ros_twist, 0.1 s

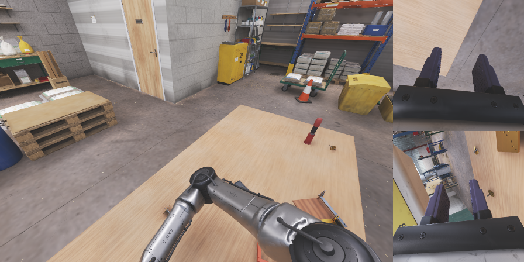R 222 -3 195, -81 47 -35, 31 -17 -94, 34. L 448 251 285, 0 0 -100, 0 100 0, 50. Base. Head -64 35. Camera 199 -79 745, 36 -73 -57, -90 -45 0

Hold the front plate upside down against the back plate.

right_twist: {linear: {x: 0.000, y: 0.000, z: 0.000}, angular: {x: 0.00, y: 0.00, z: 0.00}}
right_gripper: {position: 0.034}
left_twist: {linear: {x: 0.000, y: 0.000, z: 0.000}, angular: {x: 0.00, y: 0.00, z: 0.00}}
left_gripper: {position: 0.050}
cmd_vel: {linear: {x: 0.001, y: 0.000}, angular: {z: 0.56}}
head: {pan: 0.00, tilt: 0.00}
